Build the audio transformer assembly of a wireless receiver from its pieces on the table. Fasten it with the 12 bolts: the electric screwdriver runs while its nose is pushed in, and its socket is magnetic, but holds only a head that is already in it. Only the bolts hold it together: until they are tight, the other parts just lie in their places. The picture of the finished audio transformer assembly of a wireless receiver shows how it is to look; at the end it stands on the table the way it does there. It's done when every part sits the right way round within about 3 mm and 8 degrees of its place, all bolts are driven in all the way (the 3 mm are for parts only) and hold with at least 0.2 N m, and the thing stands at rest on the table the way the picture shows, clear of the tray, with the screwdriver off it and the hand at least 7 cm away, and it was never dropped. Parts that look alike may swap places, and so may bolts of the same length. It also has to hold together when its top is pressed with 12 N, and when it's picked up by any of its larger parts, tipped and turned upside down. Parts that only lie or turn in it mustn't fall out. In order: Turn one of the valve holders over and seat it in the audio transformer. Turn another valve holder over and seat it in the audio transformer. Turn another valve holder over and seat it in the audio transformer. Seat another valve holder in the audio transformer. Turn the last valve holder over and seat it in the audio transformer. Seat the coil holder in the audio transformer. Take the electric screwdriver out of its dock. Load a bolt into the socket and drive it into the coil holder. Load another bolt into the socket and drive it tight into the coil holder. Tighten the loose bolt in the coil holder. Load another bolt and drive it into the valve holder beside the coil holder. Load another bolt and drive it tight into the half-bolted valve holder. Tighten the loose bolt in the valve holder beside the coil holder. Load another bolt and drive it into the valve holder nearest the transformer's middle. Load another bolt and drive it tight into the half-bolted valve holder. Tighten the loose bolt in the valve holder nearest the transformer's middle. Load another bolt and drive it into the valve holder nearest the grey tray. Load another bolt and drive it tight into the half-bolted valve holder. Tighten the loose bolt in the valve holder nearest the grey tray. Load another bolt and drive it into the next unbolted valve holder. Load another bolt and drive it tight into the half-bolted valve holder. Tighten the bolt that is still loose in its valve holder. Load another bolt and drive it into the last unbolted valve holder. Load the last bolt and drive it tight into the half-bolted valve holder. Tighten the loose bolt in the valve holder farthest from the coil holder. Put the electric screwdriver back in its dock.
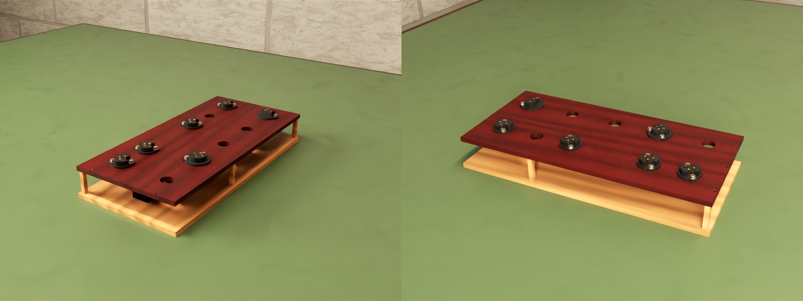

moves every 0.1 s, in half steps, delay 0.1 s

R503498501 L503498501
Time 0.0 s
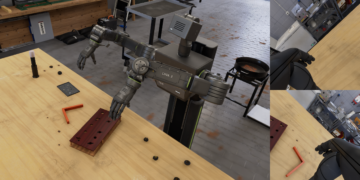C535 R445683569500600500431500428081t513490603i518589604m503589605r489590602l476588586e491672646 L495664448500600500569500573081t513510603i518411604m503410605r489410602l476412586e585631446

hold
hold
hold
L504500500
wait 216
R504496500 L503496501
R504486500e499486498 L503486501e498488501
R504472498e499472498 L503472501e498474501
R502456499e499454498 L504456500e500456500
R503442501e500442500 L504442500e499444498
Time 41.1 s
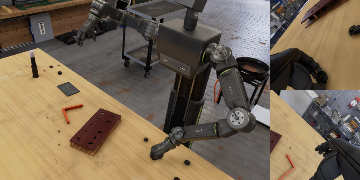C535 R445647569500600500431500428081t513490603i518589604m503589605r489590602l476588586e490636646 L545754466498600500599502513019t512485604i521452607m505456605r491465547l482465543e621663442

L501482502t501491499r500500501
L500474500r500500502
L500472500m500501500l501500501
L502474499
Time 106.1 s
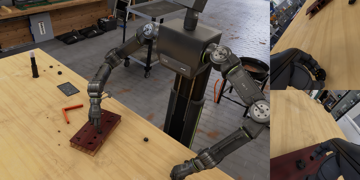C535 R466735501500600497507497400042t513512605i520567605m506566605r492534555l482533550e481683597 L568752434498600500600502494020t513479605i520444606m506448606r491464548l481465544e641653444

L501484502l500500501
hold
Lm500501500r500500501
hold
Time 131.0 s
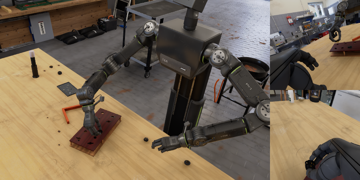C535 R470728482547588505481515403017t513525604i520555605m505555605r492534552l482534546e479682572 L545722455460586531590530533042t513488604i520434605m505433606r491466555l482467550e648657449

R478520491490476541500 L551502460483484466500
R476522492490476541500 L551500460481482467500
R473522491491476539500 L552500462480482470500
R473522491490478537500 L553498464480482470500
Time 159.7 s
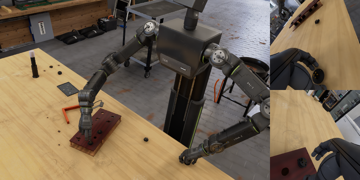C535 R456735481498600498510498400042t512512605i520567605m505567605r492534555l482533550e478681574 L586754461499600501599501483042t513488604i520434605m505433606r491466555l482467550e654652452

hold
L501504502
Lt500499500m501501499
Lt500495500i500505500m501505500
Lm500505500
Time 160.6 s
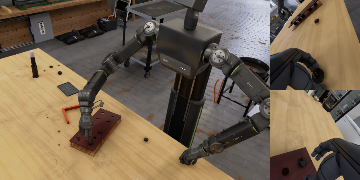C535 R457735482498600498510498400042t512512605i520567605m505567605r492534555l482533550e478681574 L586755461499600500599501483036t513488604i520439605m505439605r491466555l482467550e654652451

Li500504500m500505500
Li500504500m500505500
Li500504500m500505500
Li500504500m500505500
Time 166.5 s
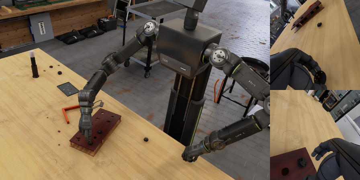C535 R456735481498600498510498400042t512512605i520567605m505567605r492534555l482533550e478681574 L586749461499600500599501483027t513488605i520448606m505449606r492465550l482466545e656648451

hold
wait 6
R502498504501502497500 L495498503501500502500
R504498503502504495500 L488496506503498505500
R508496503503508489500 L475494508505496509500
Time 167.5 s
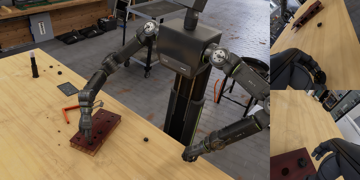C535 R456735481498600498509498400042t512512605i520567605m505567605r492534555l482533550e478681574 L586749461499600500599501483027t513488605i520448606m505449606r492465550l482466545e656648451

R513494503504512482500 L465492511509496513500
R518492504508518476500 L451490514512494519500t499492499
R523490506510522470500 L440488515514492522500
R526488507511524465500 L432488517515492526500
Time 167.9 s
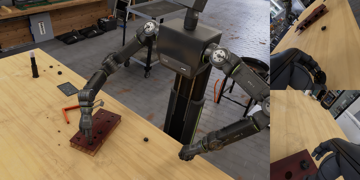C535 R458735482505600500504500400042t512512605i520567605m505567605r492534555l482533550e478681574 L582748462493600504599507485027t513488605i520448606m505449606r492465550l482466545e654650451

R528488510512526462500 L427488515518492527500
R530488510512526462500 L423486517518490527500
R531486509512528462500 L420484519518490527500
R531486509512528462500 L421484518517490529500
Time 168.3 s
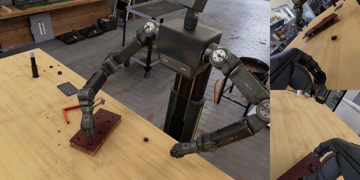C535 R464733483528596504489508401042t512512605i520567605m505567605r492534555l482533550e479682573 L568746465477596514597525492027t512488605i520448605m505449606r492465550l482466545e649655449

R532486510512528462500 L423484517517490529500
R532488510512526462500 L424484514517490529500t501492500
R530490510512526462500 L422484515518490527500
R530490510514526461500 L421484513518490527500e454542501
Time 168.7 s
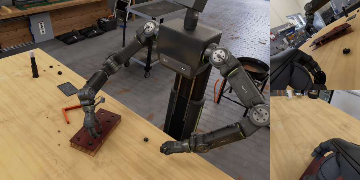C535 R470730484549587505475519405042t512512605i520567605m505567605r492534555l482533550e480683574 L554743468460589522591540501027t512488605i520448605m505449606r492465550l482466545e644662450

R530490510514526461500 L421486513518490527500t500492499
R530488510512528462500 L425484512517490529500
R531488511512528462500 L430482513519490528500
R533490512512526462500 L440480515521490528500
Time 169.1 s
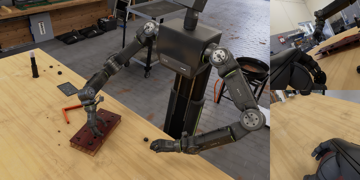C535 R475729485565576503468531411042t512512605i520567605m505567605r492534555l482533550e481684575 L542741470448580528585552510027t513488605i520448605m505449606r492465550l482466545e636669450

R533490512511526461500 L446480514520490526500
R532494510511526461500 L455480512522490525500
R532494510512528462500 L463482510522490525500
R533494512512528462500 L471482510524490524500
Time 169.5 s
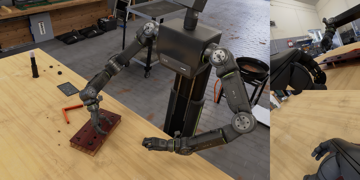C535 R481726487582557494462546420042t512512605i520567605m505567605r492534555l482533550e483686578 L530737473433565534574564523027t513488605i520448605m505449606r492465550l482466545e630675452

R534492514512528462500 L475480508524492524500
R535492516512526462500 L473480509524492524500
R534492514514526461500 L472480507524492524500
R534490514512526462500 L471480510524490521500
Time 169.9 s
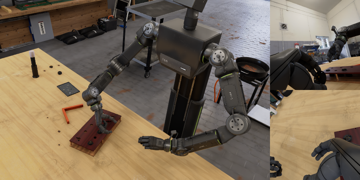C535 R486725488590541485461559429042t512512605i520567605m505567605r492534555l482533550e486689582 L525734474424552538564569534027t513488605i520448605m505449606r492465550l482466545e626679455

R534492514512526462500 L471480510524490521500e468524516
R534492514512526462500 L472478512525492523500
R533492512512526462500 L474478511524492524500
R535494507510524468500 L474478511524492524500
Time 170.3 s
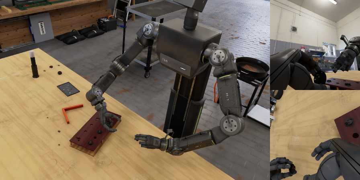C535 R493723490594520471466573441042t512512605i520567605m505567605r492534555l482533550e490692586 L519730475415534541551571549027t513488605i520448605m505449606r492465550l482466545e621684458

R537494501508520471500 L472478512524490524500
R536498495505514479500 L474478511523490522500
R532498488503510485500 L476480510524492521500
R526500485503506492500 L480482508521492519500
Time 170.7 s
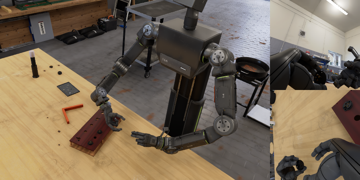C535 R499722490592506460473582449042t512512605i520567605m505567605r492534555l482533550e494694590 L514725477410516540539569561027t513488605i520448605m505449606r492465550l482466545e616688462

R520500483 L481486507518494518500
R516500483 L483488506514494513500
R511500487 L488490506509496509500
R508500494 L493494504507498505500m500504498
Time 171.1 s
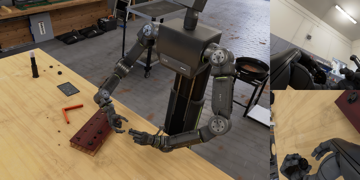C535 R502722487591503458475583451042t512512605i520567605m505567605r492534555l482533550e496695588 L511722478407502537530565570027t513488605i520448605m505449606r492465550l482466545e612691466

hold
hold
L501498502
hold
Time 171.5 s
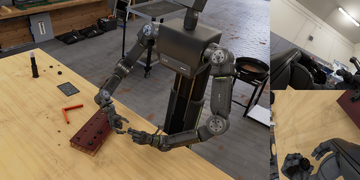C535 R503722486591503458475583451042t512512605i520567605m505567605r492534555l482533550e496696587 L509722478407499537528564572026t513488605i520448605m505449606r492465550l482466545e611692467

hold
hold
Li500504499
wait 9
Lm500503499
hold
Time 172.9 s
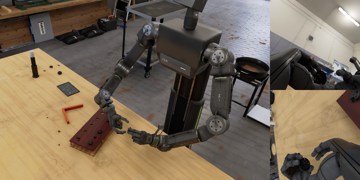C535 R503722486591503458475583451042t512512605i520567605m505567605r492534555l482533550e496696587 L509722478407499537528564572026t513488605i520448605m505449606r492465550l482466545e611692467

hold
hold
hold
Lt501492499
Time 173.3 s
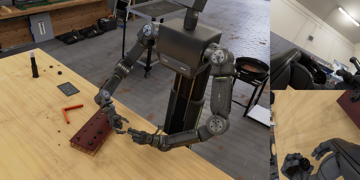C535 R503722486591503458475583451042t512512605i520567605m505567605r492534555l482533550e496696587 L509722478407499537528564572026t513488605i520448605m505449606r492465550l482466545e611692467

hold
hold
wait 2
R504500498
R505500493500498500500
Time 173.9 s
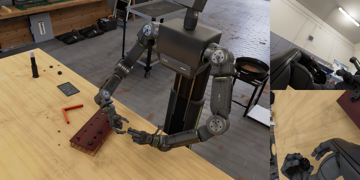C535 R503722486591503458475583451042t512512605i520567605m505567605r492534555l482533550e496696587 L509722478407499537528564572026t513488605i520448606m505449606r492465550l482466545e611692467

R509502486498496501500
R511502481
R513502482498496501500
R515500486
